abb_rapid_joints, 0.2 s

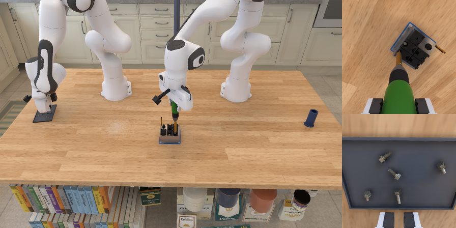R joints -15 19 -32 155 48 14 -194, 259 -683 42, 0 0 -100, -98 -18 0, 10. L joints 18 9 24 127 -5 45 -10, 466 0 212, 0 0 -100, -82 -58 0, 35. Camera 1416 6 894, -79 -2 -61, -2 100 0
T_ROB_R: MoveAbsJ [-15.4,19.1,-32.3,154.6,48.2,13.5,-193.8], vmax, fine, tool0;
T_ROB_R: g_MoveTo 10.2;
T_ROB_L: MoveAbsJ [17.8,8.9,23.9,127.3,-5.1,44.6,-9.5], vmax, fine, tool0;
T_ROB_L: g_MoveTo 34.6;

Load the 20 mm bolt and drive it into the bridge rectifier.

T_ROB_R: MoveAbsJ [-15.7,19.3,-31.9,154.5,48.5,13.4,-194.0], vmax, fine, tool0;
T_ROB_L: MoveAbsJ [17.8,8.8,23.9,127.3,-5.1,44.7,-9.6], vmax, fine, tool0;
T_ROB_L: g_MoveTo 0.0;
